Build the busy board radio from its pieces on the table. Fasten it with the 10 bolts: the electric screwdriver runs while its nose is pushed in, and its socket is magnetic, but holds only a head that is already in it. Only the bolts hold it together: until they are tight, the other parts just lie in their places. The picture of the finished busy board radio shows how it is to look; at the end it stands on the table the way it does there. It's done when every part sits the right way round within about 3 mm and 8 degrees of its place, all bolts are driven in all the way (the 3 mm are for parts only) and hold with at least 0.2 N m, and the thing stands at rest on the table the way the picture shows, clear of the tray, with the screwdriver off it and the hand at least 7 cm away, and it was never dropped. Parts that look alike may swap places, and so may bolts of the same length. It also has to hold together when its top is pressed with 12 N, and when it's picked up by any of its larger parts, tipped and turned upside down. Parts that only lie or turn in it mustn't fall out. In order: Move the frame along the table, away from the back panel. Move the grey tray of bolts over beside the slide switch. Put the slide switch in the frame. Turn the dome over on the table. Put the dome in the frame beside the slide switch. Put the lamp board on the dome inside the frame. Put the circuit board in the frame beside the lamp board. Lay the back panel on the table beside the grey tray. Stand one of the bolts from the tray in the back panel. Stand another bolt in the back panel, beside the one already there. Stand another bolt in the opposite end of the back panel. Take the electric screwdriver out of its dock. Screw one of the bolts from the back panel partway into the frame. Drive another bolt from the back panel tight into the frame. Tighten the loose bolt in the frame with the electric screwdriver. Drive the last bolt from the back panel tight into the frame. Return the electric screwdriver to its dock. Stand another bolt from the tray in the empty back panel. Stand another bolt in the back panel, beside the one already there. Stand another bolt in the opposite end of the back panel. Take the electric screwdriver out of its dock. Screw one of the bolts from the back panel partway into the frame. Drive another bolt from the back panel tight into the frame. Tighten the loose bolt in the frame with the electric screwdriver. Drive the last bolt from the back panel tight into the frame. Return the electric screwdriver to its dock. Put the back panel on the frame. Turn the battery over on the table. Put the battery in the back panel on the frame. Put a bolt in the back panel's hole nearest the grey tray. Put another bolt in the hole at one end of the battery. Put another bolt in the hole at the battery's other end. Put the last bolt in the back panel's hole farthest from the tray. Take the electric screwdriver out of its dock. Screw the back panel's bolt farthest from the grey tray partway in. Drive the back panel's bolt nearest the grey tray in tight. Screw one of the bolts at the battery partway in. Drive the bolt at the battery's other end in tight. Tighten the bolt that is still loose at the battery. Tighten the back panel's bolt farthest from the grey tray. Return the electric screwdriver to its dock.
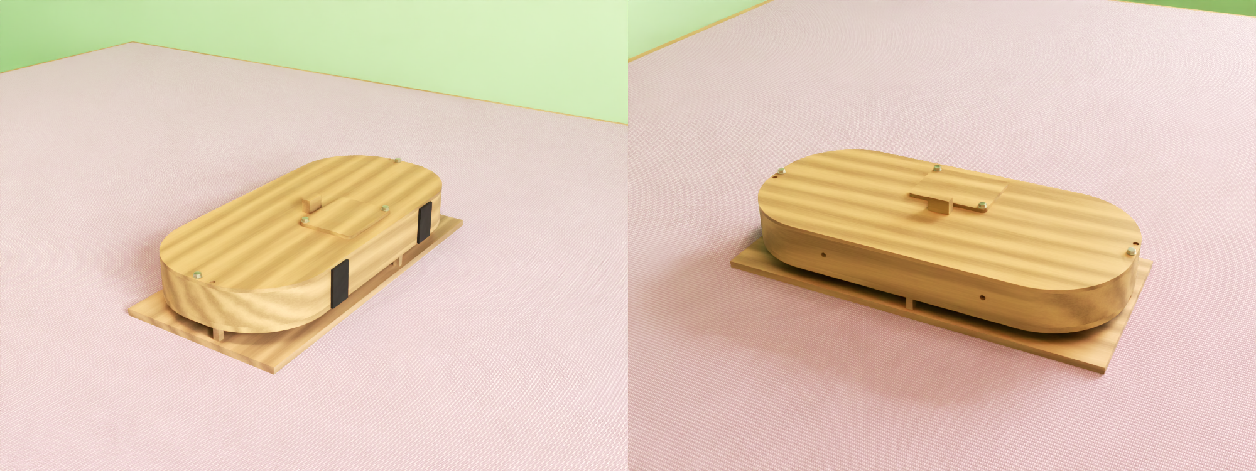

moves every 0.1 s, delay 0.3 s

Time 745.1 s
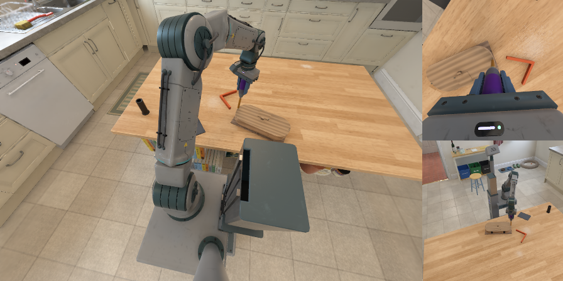C559 R543617402500600498434501575034e487536332 E420558

hold
hold
hold
hold
R500500500500499500500
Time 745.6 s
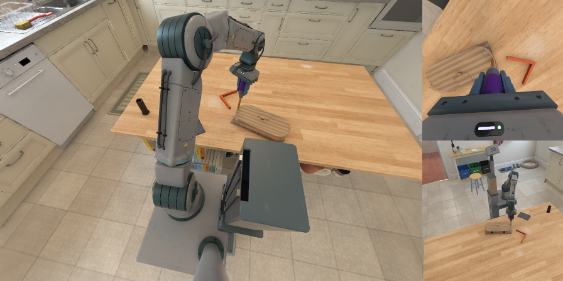C559 R543618402500600498434501575034e487536333 E420558

R500500500500491500500
R500500500500482500500
R500500500500474500500
R500500500500469500500
R500500500500466500500
R500500499500466500500
R500499499500466500500
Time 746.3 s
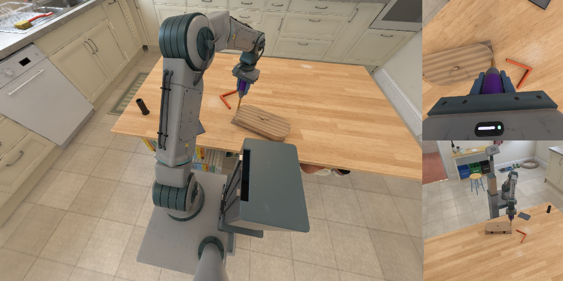C559 R543618402500600498419501559034e488536332 E420558

R500498499500466500500
R501498500500466500500
R501498500500469500500
R501499501500489500500e506499497
R500499501500512500500
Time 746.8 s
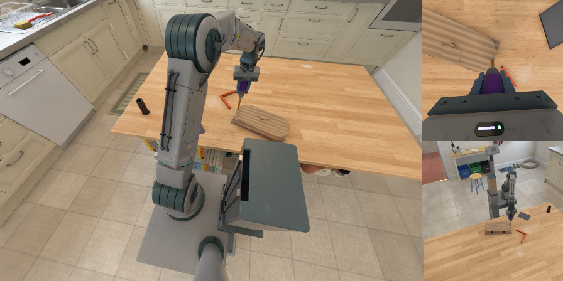C559 R540618403501600499400501496034e492535329 E420558

R499499500500526500500
R499499499501530499500
R499499499501531499500
R499499500500532500500
R500499500500532500500
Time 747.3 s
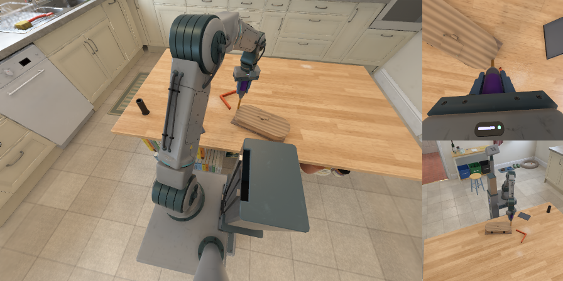C559 R540618403501600499400501500034e492535329 E420558

R500499500500530500500
R499499500500526500500
R500500500500521500500
R499500500500513500500
hold
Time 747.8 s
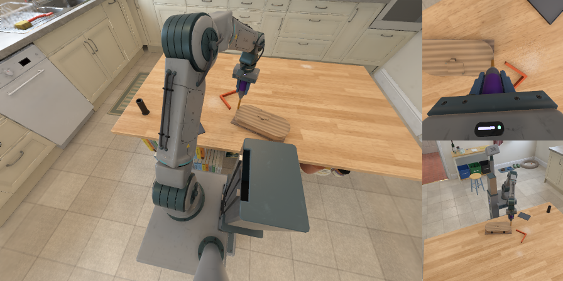C559 R542618403501600499413501548034e489535331 E420558

R500499500
hold
hold
hold
hold
